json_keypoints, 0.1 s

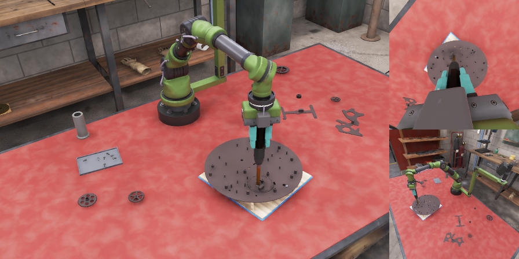R 534 -14 212, 2 -1 -100, -45 -89 0, 28. Camera 1238 -579 917, -72 37 -59, 50 87 -6
{"arm": {"points": [531.8, -13.2, 331.6, 544.6, 7.7, 211.7, 522.7, -35.5, 211.6]}}

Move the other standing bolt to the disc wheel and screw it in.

{"arm": {"points": [532.4, -13.0, 329.1, 539.0, -4.6, 209.2, 530.0, -22.4, 209.1]}}
